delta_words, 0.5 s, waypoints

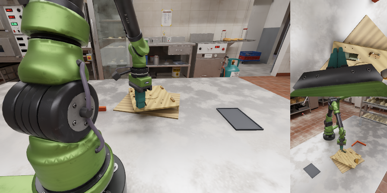R -23 264 486, -1 100 -1, -55 0 84, 5. Camera 314, -1 43 90, 100 1 0

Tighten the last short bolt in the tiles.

R down 2 away 2 cw 17 open 1
